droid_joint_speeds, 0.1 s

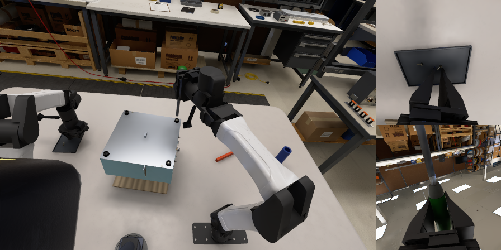R joints 26 -19 107 7 91 0, 437 -120 1121, 90 42 -8, -43 90 -1, 29. L joints -3 30 90 59 90 -107, 464 361 776, 0 0 -100, 97 -25 0, 14. Camera -126 -86 1497, 70 -11 -71, -4 -99 12

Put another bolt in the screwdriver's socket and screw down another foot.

[0.00, 0.08, -0.34, 0.25, 0.00, 0.00, 0.74, 0.00, 0.00, 0.00, 0.00, 0.00, 0.01, 0.81]
